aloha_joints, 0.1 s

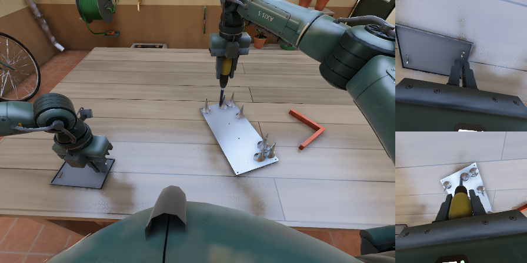R joints 92 19 -83 51 -94 97 32, 616 -167 158, 2 1 -100, 0 -100 -1, 35. L joints 97 56 -113 119 -95 73 51, 386 231 28, 0 1 -100, -21 -98 -1, 7. Torso joints 298. Base. Camera 106 -10 463, 66 -8 -75, -13 -99 0
[1.690, 0.974, -1.979, 2.071, -1.661, 1.271, 0.885, 0.07, 1.610, 0.325, -1.443, 0.886, -1.633, 1.685, 0.563, 0.31, 0.298, 0.000, 0.000, 0.000]

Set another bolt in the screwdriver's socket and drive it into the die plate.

[1.689, 0.973, -1.979, 2.069, -1.660, 1.271, 0.884, 0.08, 1.605, 0.319, -1.450, 0.878, -1.640, 1.680, 0.561, 0.01, 0.297, 0.000, 0.000, 0.000]
